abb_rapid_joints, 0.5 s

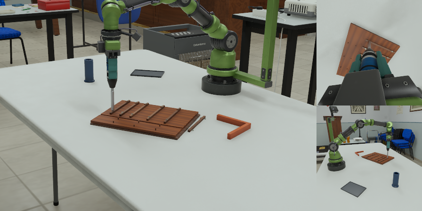R joints 0 48 8 52 -36 96 0, 558 35 162, 0 0 -100, -39 -92 0, 37. Camera 1341 1396 598, -55 -76 -33, -81 58 2
MoveAbsJ [0.1,47.9,8.2,51.9,-35.6,96.4,0.2], vmax, fine, tool0;
g_MoveTo 37.2;

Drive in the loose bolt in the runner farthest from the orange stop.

MoveAbsJ [0.3,48.0,8.3,52.2,-35.3,95.8,0.3], vmax, fine, tool0;
g_MoveTo 0.0;
